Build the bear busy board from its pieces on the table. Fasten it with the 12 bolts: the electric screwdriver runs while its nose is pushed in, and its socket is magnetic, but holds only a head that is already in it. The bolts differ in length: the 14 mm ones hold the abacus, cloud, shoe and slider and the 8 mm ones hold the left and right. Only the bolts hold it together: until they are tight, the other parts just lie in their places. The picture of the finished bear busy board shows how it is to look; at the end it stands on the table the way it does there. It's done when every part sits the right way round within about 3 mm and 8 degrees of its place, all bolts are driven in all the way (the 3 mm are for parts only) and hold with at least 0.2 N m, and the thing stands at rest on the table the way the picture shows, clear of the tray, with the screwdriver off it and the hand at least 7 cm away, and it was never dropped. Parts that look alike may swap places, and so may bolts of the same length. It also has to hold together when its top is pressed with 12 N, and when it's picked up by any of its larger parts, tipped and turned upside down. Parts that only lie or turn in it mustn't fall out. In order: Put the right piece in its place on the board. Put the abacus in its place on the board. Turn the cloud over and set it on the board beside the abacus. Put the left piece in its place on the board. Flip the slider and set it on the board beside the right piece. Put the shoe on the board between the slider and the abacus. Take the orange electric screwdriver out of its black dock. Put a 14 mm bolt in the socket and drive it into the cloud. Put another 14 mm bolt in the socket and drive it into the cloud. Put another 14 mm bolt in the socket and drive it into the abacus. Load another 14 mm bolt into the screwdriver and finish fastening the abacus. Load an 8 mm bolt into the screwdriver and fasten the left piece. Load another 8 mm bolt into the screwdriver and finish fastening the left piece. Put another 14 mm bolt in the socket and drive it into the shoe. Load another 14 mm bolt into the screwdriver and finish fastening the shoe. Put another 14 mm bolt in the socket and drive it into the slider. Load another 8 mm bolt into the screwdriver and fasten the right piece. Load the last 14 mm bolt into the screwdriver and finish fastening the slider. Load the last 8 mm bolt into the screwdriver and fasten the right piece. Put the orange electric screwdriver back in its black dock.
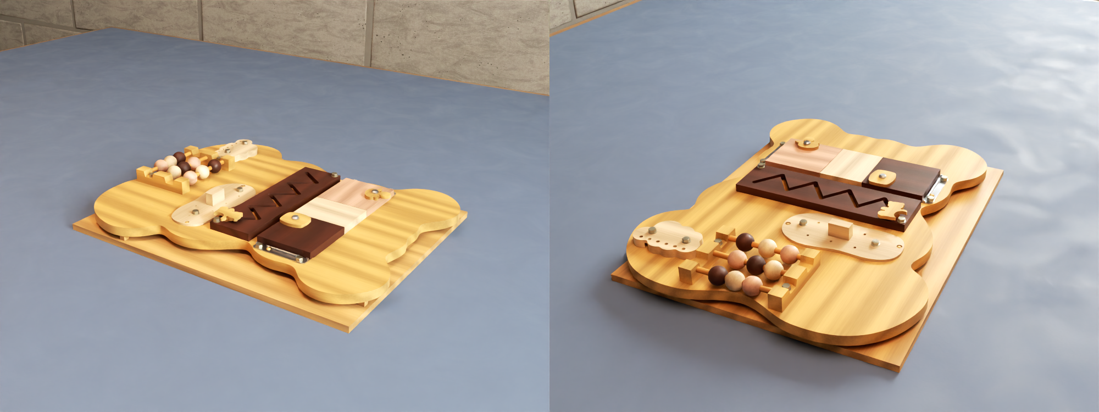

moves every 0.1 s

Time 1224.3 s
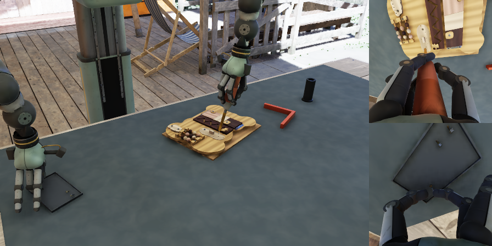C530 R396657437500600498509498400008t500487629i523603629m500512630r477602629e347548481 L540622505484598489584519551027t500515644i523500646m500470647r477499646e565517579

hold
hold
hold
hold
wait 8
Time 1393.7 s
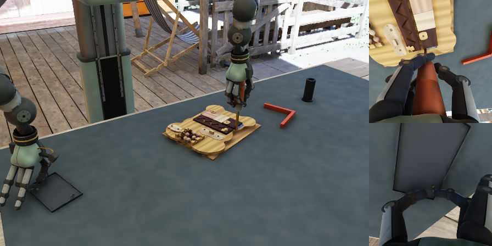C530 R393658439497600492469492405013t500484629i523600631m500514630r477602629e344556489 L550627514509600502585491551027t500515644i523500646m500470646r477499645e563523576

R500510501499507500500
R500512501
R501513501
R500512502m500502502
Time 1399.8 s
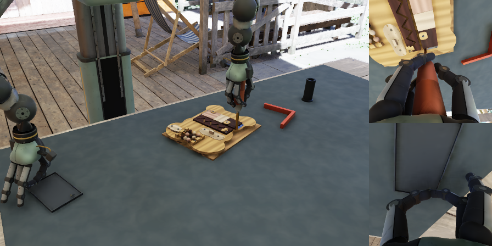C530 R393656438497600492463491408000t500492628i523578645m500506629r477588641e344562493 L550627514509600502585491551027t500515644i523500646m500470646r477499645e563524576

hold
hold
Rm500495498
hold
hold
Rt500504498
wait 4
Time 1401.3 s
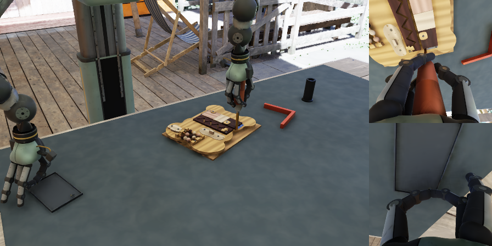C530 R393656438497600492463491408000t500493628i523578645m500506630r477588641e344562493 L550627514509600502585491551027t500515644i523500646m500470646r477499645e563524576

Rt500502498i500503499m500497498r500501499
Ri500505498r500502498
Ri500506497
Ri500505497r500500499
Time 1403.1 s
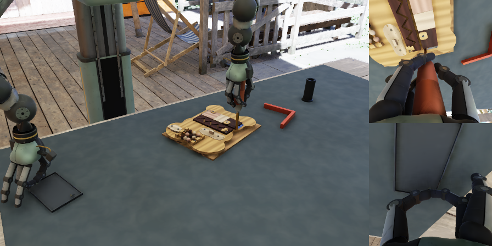C530 R393656438497600492463491408000t500493628i523586641m500506629r477586641e344562493 L550627514509600502585491551027t500515644i523500646m500470646r477499645e563524576

hold
hold
hold
hold
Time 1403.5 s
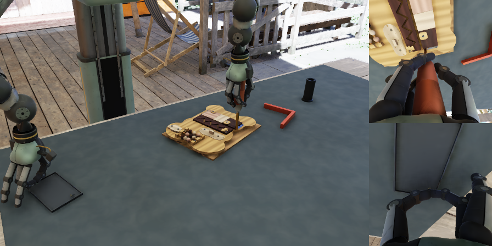C530 R393656438497600492463491408000t500493628i523586641m500506629r477586641e344562493 L550627514509600502585491551027t500515644i523500646m500470646r477499645e563524576

hold
hold
hold
hold
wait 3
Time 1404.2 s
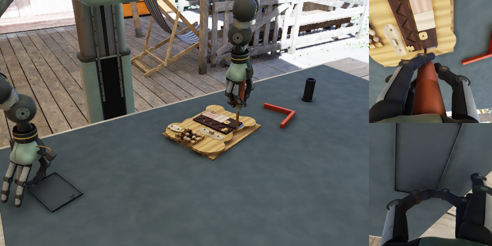C530 R393656438497600492463491408000t500493628i523586641m500506629r477586641e344562493 L550627514509600502585491551027t500515644i523500646m500470646r477499645e563524576

hold
hold
hold
hold
hold
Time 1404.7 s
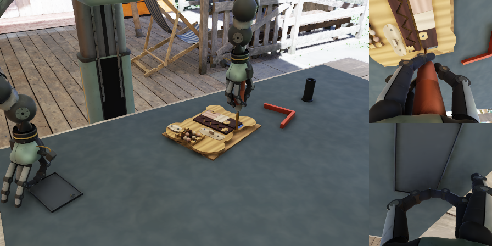C530 R393656438497600492463491408000t500493628i523586641m500506629r477586641e344562493 L550627514509600502585491551027t500515644i523500646m500470646r477499645e563524576

Rt500503498
hold
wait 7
R501492501 L500500503
R501480500 L499495503
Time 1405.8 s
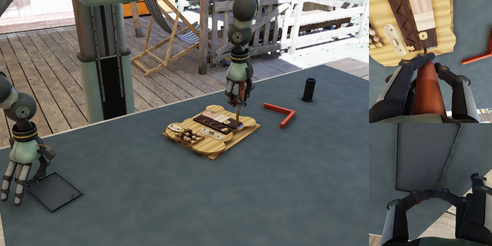C530 R393654438497600492463491408000t500493628i523586641m500506629r477586641e344561493 L550626514509600502585491551027t500515644i523500646m500470646r477499645e563523576

R503473500502497498500e497488493 L499488502
R507472502504493495500e496483490 L499482502
R510477504506487491500e495480489 L498472501e502481499
R513485505508482487500e496479488 L495467499500500501500e501472496
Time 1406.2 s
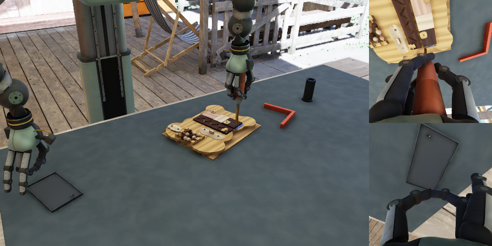C530 R397643439507600499476501403000t500493628i523586641m500506629r477586641e341554490 L549618514509600502585491551027t500515644i523500646m500470647r477499646e564519577

R517489503509479483500 L488469493499500502500e498470492
R520491503508477480500e507493491 L478478487498500504500
R521491503507476478500 L467486482497500506500
R521489501505477478500e514491488 L459493479495499507500
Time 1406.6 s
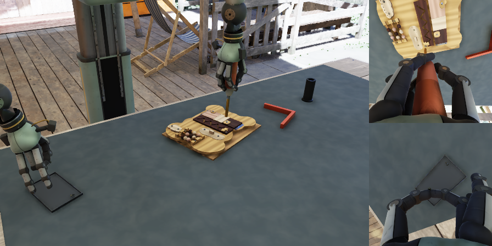C530 R406639440534593517514513402000t500493628i523586641m500506629r477586641e342550486 L538610508502600498586499551027t500515644i523500646m500470647r477499646e562510573

R521492503504478477500e517492485 L456499480495500508500
R520491502502479476500e523492484 L458497477495500508500
R520493503501482477500t500502499e527494484 L459497477495500508500
R518495503500485479500e529495485 L460496478495500509500
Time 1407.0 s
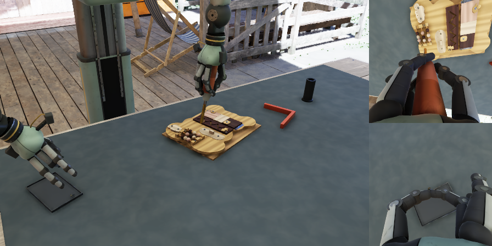C530 R416636441556576533545505411000t500493628i523586641m500506629r477586641e350546480 L519610497490599492585513551027t500515644i523500646m500470647r477499646e559513566

R513496503500490485500 L459495477495500509500
R506496502500496494500m500497498 L460496478495500508500e490515486
Re505500498 L459496478494500508500
R499498503500500500500 L460495478495500508500
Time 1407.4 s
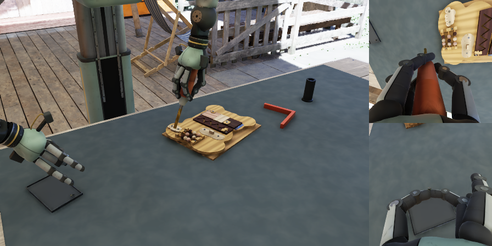C530 R418635441560571537551500414000t500493628i523586641m500506630r477586641e354546477 L500608487478596484582527550027t500515644i523500646m500470647r477499646e554518560

L460495477494500509500
L460499478495500509500
L460497478495499508500
R501499502 L458497480495499508500
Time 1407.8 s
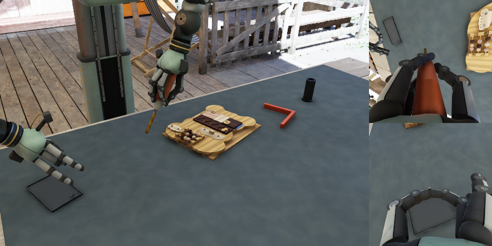C530 R418635441561571536551500414000t500493628i523586641m500506630r477586641e355546477 L482608476466592478578540548027t500515644i523500646m500470647r477499646e548523553

L456497481494500508500
L457496481494500508500
L458497480495500508500
L460498479495500508500e478511485
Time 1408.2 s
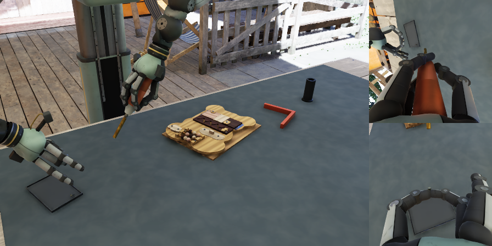C530 R418635441561571536551500414000t500493628i523586641m500506630r477586641e355546477 L462607467456585472572553545027t500515644i523500646m500470647r477499646e540529547

L459499478495500508500
L460500478495500508500
L466503482496500506500
L474506486497500504500
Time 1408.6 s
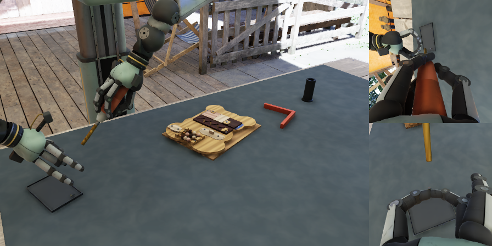C530 R418635441561571536551500414000t500493628i523586641m500506630r477586641e355545477 L446608457447578467566562541027t500515644i523500646m500470647r477499646e529535541

L482509491
L486511494499500501500
L491508496
L496503499
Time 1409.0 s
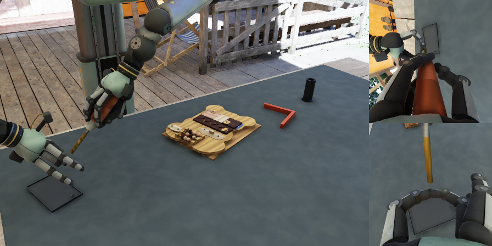C530 R418635441561571536551500414000t500493628i523586641m500506630r477586641e355545477 L440613454446577467566564541027t500515644i523500646m500470647r477499646e522538539

hold
hold
L501498502499499500500
L501498502
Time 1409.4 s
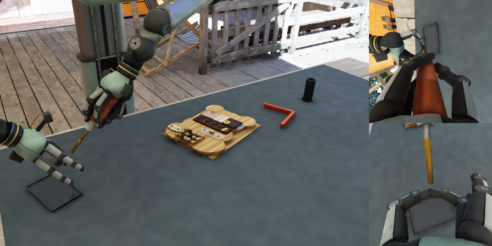C530 R418635441561571536551500414000t500493628i523586641m500506630r477586641e355545477 L440613454446577466565564541027t500515644i523500646m500470647r477499646e522538539

hold
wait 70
L499498502
L496498503
L494499503
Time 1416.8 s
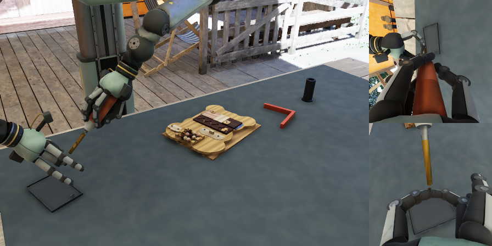C530 R418635441561571536551500414000t500493628i523586641m500506630r477586641e355545477 L439613454446577466565564541027t500515644i523500646m500470647r477499646e522539539

R500497502 L496500501
L498501500
hold
L499499501
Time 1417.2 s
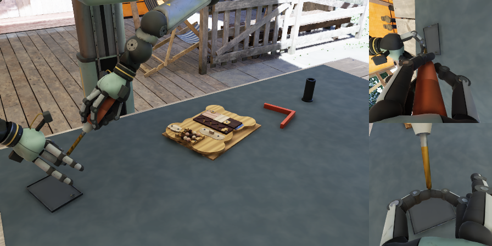C530 R418635441561571536551500414000t500493628i523586641m500506630r477586641e355545477 L438614454446577465565564541027t500515644i523500646m500470647r477499646e520539538

L499499501
L498500501
L498501501
L498501500
